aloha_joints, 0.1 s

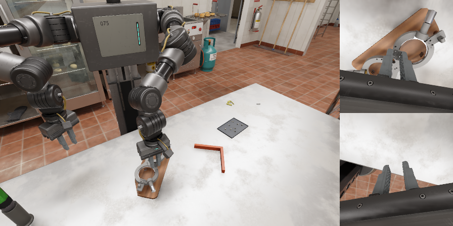R joints 100 45 -117 123 -69 -4 -55, 429 -299 153, 0 0 -100, 65 -76 0, 25. L joints 88 -13 -125 53 -60 19 -14, 582 -14 75, -1 -1 -100, 7 -100 0, 15. Torso joints 760. Base. Camera 1018 -119 642, -75 29 -59, 38 93 -2
[1.540, -0.228, -2.178, 0.921, -1.049, 0.327, -0.251, 0.14, 1.750, 0.779, -2.040, 2.146, -1.209, -0.077, -0.953, 0.23, 0.760, 0.000, 0.000, 0.000]

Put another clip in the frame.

[1.533, -0.232, -2.184, 0.911, -1.045, 0.329, -0.258, 0.11, 1.750, 0.779, -2.040, 2.146, -1.209, -0.077, -0.954, 0.23, 0.760, 0.000, 0.000, 0.000]
